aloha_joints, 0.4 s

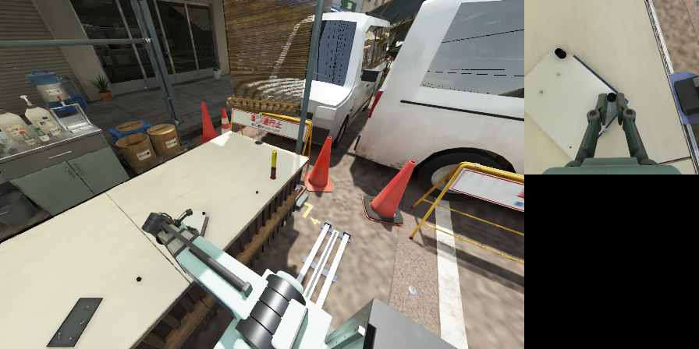R joints -1 81 53 56 -32 -88 104, 589 -110 77, -10 -53 -84, -98 18 0, 15. Torso joints 630. Base. Head -54 39. Camera 5 101 871, 46 -63 -63, -81 -59 0
[-0.018, 1.410, 0.053, 0.056, -0.554, -1.542, 1.822, 0.15, 0.630, 0.000, 0.000, 0.000, -0.942, 0.679]

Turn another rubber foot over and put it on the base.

[-0.017, 1.398, 0.055, 0.058, -0.544, -1.546, 1.816, 0.13, 0.630, 0.000, 0.000, 0.000, -0.942, 0.679]
